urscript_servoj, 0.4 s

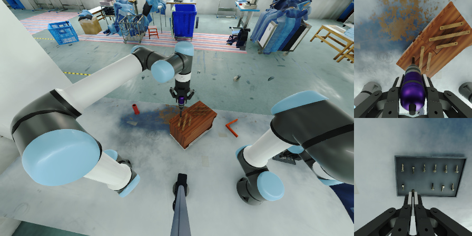R joints -70 -6 144 138 90 115, 295 -669 53, 0 1 -100, -8 -100 -1, 2. L joints 31 -1 87 86 90 31, 410 57 369, -1 1 -100, 0 -100 -1, 36. Camera -87 11 856, 60 9 -80, 15 -99 0
servoj([-1.2230, -0.1092, 2.5220, 2.4101, 1.5720, 1.9989]) # right
rq_move(249) # right
servoj([0.5366, -0.0089, 1.5232, 1.5039, 1.5755, 0.5335]) # left
rq_move(149) # left

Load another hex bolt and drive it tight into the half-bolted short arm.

rq_move(255) # right
servoj([0.5368, -0.0060, 1.5229, 1.5070, 1.5755, 0.5336]) # left
rq_move(178) # left
